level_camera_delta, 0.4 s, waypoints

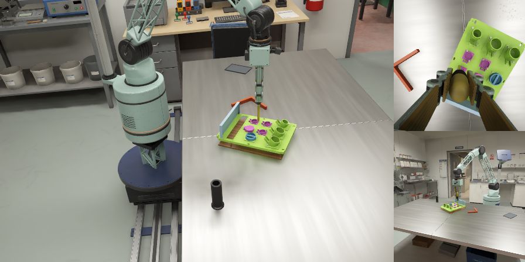R 211 764 1351, 0 100 1, -17 1 -98, 34. Base. Camera 1708, -5 57 82, 100 9 0

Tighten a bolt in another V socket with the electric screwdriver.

R501498500500494500490 B500500500
